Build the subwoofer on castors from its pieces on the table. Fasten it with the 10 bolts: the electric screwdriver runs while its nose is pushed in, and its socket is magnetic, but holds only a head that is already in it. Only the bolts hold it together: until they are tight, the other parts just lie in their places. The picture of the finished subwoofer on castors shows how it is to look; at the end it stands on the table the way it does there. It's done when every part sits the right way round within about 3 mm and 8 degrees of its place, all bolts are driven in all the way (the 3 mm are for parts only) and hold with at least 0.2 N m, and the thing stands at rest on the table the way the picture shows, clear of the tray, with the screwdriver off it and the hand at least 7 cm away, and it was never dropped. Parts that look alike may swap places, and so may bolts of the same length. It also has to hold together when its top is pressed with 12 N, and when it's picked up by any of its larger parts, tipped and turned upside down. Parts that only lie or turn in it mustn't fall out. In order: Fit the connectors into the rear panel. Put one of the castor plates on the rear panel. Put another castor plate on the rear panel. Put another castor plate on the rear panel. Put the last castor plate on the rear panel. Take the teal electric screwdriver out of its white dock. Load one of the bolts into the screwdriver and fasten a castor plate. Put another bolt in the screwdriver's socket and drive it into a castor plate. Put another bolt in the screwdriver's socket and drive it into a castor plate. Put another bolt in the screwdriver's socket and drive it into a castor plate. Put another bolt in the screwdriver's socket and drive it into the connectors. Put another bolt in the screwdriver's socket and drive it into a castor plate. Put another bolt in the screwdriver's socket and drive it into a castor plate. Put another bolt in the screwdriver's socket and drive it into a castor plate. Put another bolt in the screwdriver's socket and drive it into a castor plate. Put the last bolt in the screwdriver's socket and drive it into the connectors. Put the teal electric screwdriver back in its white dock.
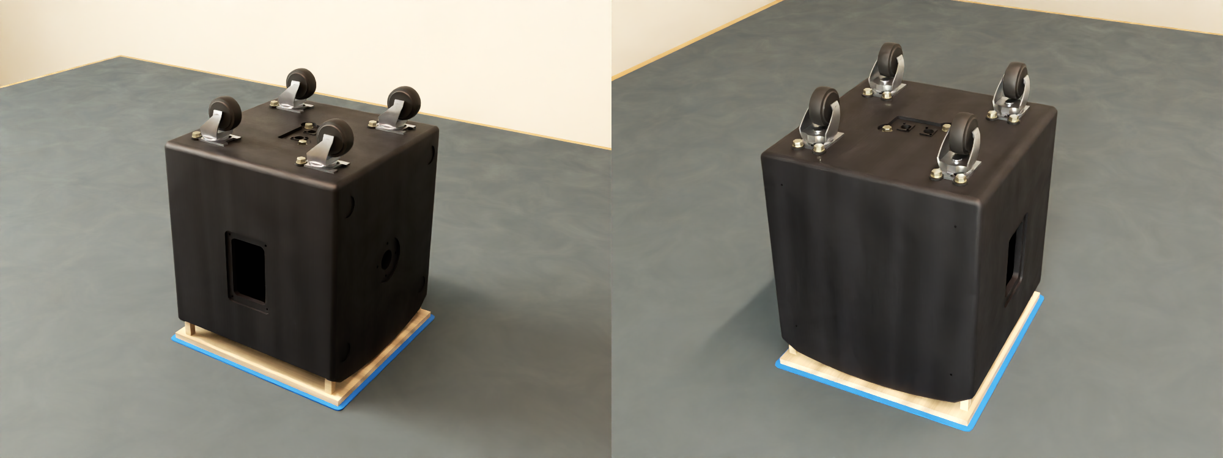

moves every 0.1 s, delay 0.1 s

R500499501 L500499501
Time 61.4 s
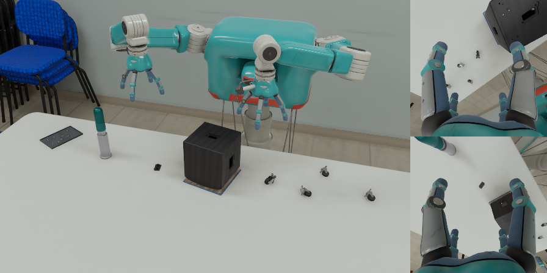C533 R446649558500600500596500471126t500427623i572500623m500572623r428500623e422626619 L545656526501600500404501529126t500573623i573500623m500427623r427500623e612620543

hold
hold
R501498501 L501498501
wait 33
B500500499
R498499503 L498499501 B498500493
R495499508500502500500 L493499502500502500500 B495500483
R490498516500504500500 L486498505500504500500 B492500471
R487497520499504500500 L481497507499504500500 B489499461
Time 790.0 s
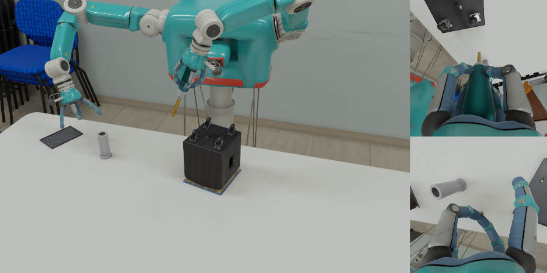C533 R380698592534590474461538584000t500495611i576500621m500506611r424500622e368614669 L482640548461591513508517402026t500520622i520500622m500480622r479500622e569575566

R524496494483467505500 L489509512501501507500i458503462m502540468r540503466
R524498494482468505500 L489509514501501507500i458503462m502540468r540503466
R524498494482469505500m500488489 L489508514502501507500i458503462m502540468r540503467
R525499493482469506500 L488508513502501507500i458503462m502540468r540503467
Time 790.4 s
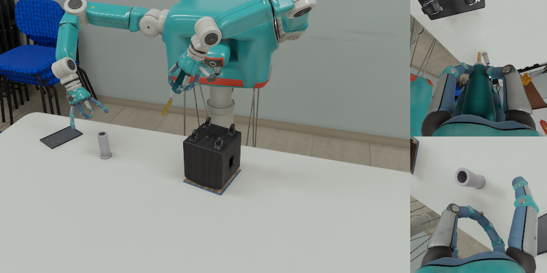C533 R390697589540587470429550550000t500495611i576500621m500506611r424500622e368618670 L477644553453587515505520402026t500520622i520500622m500480622r479500622e570578563

R525499493481469507500 L487508513502501507500i458503462m502540468r540503466
R525499493480469507500 L487509513501501507500i458503462m502540468r540503466
R525499494479470507500 L488509514501501507500i458503462m502540468r540503467
R524499493479471508500 L489508514502501507500i458503462m502540468r540503467
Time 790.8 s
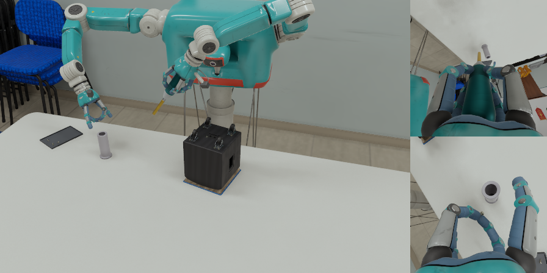C533 R401697586547582466413549497000t500495611i576500621m500506611r424500622e367626670 L471649558444581518501522403026t500520622i520500622m500480622r479500622e568582561

R524498493479472509500 L489508513502501507500i458503462m502540468r540503467
R524498493478472509500 L488509511501501507500i458503462m502540468r540503467
R524498494478473509500 L488509512501501507500i458503462m502540468r540503467
R523499495477473509500 L488509513501501507500i458503462m502540468r540503467
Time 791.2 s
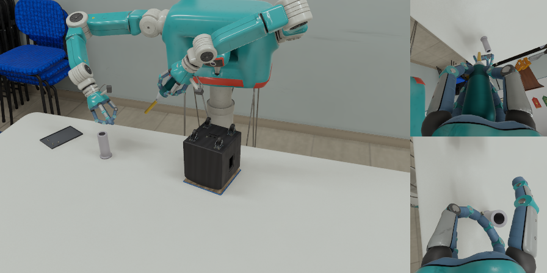C533 R411697583552576462420529448000t500495611i576500621m500506611r424500622e368634670 L465653564436574521497524403026t500520622i520500622m500480622r479500622e566587559

R520501496480477508500 L486511513501501506500i458503462m502540468r540503467
R516504497484483507500 L483513512501501505500i458503462m502540467r540503466
R510504497490489504500 L478517511501501504500i458503462m502540467r540503466
R505504499496495502500 L474522509i458503462m502540468r540503467
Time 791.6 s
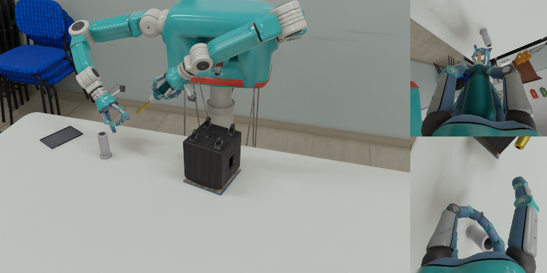C533 R419699581556571458439502421000t500495611i576500621m500506611r424500622e369642670 L458660569431568523494526404026t500520622i520500622m500480622r479500622e560594558

R501503500 L474522508i458503462m502540468r540503467
L477519508i458503462m502540468r540503467
L484512507i458503462m502540467r540503466
L492506505i458503462m502540467r540503466
